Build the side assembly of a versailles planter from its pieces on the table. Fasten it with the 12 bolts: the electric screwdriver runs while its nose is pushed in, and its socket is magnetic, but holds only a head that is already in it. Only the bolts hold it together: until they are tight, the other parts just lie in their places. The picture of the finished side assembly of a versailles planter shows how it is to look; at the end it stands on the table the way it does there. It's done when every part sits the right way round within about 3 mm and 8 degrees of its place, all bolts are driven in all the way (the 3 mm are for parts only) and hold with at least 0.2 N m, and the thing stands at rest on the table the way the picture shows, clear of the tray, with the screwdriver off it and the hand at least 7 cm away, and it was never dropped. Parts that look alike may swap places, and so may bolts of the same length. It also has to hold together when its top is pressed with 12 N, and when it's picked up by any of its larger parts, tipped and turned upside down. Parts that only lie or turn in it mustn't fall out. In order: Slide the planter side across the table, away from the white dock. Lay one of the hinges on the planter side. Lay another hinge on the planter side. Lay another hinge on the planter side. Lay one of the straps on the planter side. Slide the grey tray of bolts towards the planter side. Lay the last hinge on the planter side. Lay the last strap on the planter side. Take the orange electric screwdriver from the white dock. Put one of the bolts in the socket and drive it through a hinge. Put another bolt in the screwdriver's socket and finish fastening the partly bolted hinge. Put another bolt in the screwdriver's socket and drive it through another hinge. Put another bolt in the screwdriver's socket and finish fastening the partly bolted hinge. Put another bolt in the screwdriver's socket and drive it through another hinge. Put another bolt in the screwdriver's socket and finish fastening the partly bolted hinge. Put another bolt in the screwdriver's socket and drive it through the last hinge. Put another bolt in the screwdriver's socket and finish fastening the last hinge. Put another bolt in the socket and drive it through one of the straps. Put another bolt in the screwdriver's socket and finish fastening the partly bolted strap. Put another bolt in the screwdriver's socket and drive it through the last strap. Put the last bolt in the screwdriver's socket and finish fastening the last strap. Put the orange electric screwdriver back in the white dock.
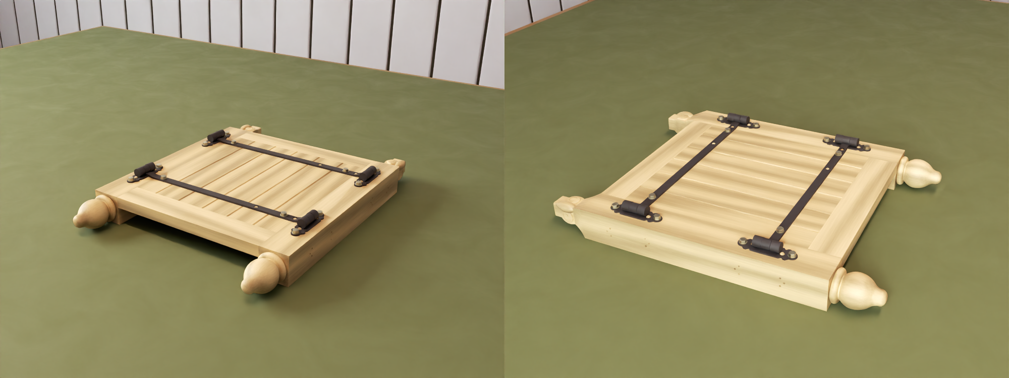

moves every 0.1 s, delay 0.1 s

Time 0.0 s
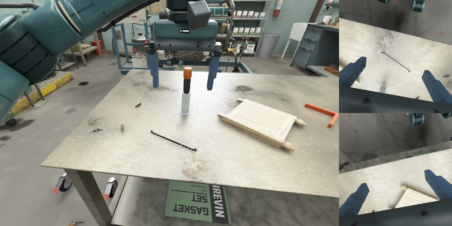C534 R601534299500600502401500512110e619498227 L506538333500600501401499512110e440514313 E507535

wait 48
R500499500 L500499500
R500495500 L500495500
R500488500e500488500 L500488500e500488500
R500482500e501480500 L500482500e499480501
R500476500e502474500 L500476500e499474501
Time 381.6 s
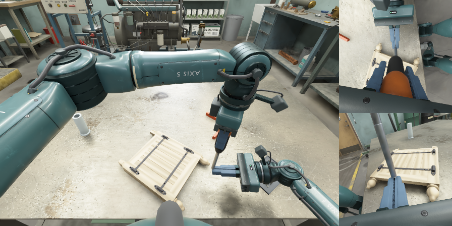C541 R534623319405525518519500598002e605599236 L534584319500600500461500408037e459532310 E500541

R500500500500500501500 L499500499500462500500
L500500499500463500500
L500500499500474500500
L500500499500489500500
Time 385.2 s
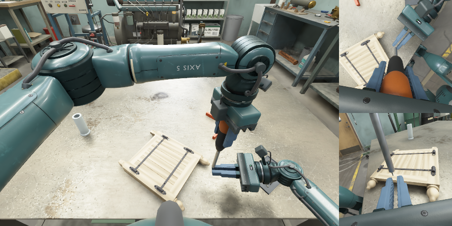C541 R534623319405525518519500598009e605599236 L533581318500600500525500403037e458530310 E500541

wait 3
R502499499 L498499500
R509496498 L490499501
R518495497499500498500 L480498502
R528495498497501495500 L467499502
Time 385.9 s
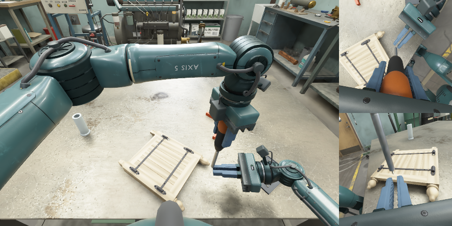C541 R536622319405525518519500598009e605599236 L531581318500600500525500403037e457530311 E500541

R537498499493502490500 L458499503
R545505502486504480500 L452499504
R550513505480507471500e532458513 L451498504
R552516507478510466500 L451499504
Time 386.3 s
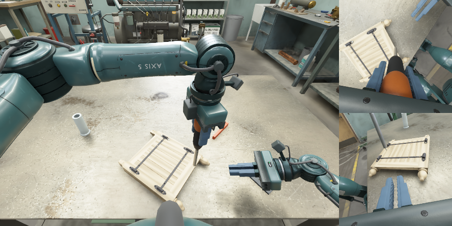C541 R548621318409537518521505598009e615588235 L518581320501600500525500403037e440530312 E500541

R554518507478513464500 L450500504
R556518508480516462500 L449500504
R557516508483518462500 L451501504
R556514507486519462500 L454504503
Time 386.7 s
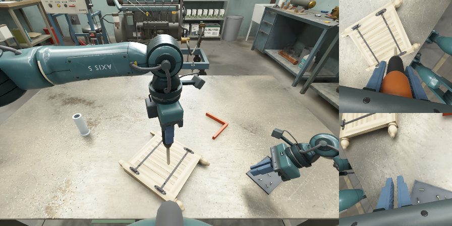C541 R575630321447584509547520586009e625573244 L494581322501600500525500403037e419531309 E500541

R551515506489518465500 L459510503
R537520504493514474500 L467516503
R522523502496508484500 L474521502
R510522501498504493500 L479524501
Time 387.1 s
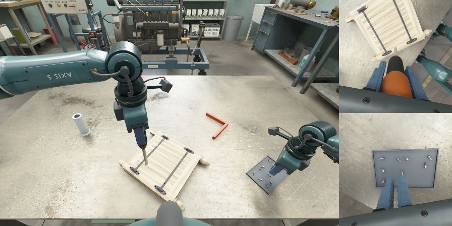C541 R596636323494600501573504568009e624572251 L476586323501600500525500403037e404534303 E500541

R502517500499501498500 L482525501
R499509500 L487521501
L491514501
L496506500
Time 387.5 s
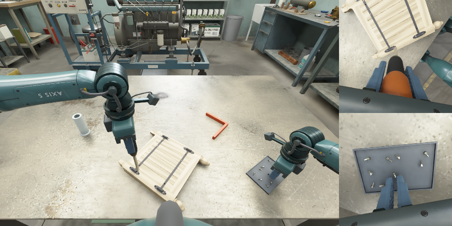C541 R599643323500600499576500566009e621576253 L468596324500600500525499403037e397540299 E500541

R500500499
hold
hold
hold
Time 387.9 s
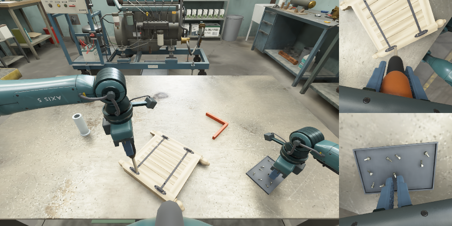C541 R598643323500600499575500566009e621575253 L467598324500600500525500403037e396541299 E500541

hold
L500499500
hold
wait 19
R500501500
